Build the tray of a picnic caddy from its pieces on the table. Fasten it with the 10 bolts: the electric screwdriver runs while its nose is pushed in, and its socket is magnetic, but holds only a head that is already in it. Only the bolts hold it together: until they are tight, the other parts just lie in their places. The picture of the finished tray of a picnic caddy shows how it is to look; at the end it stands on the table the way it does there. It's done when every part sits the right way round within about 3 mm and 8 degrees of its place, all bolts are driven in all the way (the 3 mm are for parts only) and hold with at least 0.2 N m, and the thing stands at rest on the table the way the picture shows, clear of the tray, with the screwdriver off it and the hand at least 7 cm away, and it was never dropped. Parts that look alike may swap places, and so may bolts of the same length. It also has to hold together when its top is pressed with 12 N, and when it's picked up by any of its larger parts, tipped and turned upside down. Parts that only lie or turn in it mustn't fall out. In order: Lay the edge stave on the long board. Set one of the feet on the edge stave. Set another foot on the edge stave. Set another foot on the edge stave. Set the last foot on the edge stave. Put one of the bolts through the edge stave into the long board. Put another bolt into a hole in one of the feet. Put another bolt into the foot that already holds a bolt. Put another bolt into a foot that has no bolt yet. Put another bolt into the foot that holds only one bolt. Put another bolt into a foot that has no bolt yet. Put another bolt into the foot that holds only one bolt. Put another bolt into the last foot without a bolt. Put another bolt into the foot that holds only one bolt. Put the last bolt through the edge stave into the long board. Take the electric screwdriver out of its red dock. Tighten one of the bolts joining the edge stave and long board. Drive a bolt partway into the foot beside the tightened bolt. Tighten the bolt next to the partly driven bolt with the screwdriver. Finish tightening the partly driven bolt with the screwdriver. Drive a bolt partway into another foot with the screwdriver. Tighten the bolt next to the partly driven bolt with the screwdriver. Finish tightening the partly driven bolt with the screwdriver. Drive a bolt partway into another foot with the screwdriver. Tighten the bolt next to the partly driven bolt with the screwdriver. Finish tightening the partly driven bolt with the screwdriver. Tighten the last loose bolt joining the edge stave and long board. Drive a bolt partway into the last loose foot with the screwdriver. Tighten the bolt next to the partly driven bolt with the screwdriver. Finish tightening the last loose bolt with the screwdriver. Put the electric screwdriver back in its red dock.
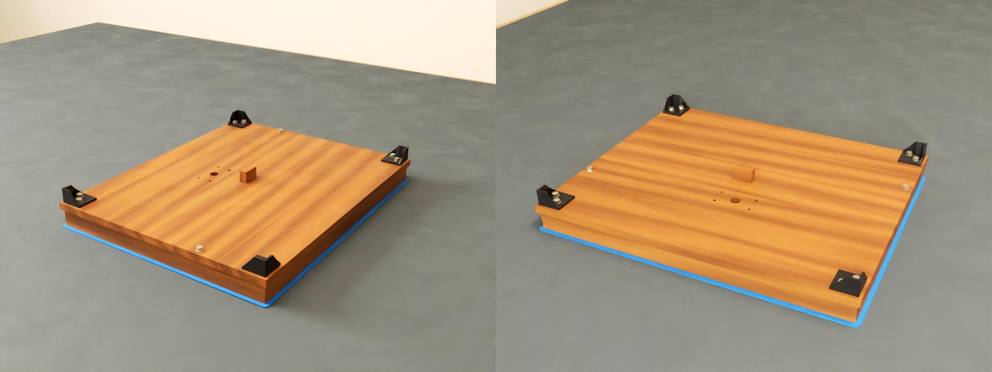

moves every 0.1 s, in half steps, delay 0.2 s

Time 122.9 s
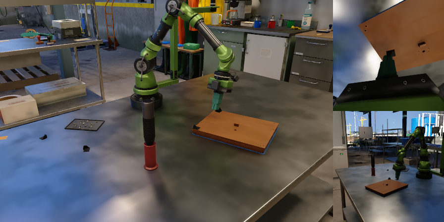C524 R553615516484597483572500431000e513513560

R509528566500480500500
R504538542500488500500
R502540520500494500500
R501530506
R500516502
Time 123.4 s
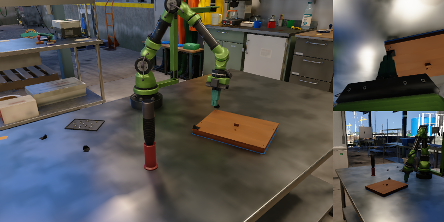C524 R556622534487597480583500444000e512512567

hold
hold
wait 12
R500502500
R500504500
R500506500
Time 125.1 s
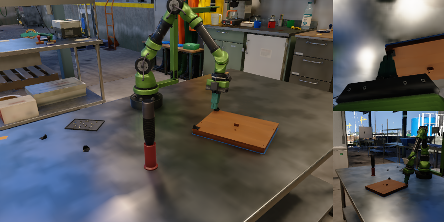C524 R556624534487597480583500444000e513513567

hold
R500502500
R500502500
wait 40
R500502500500500502514
R500502500500500502511
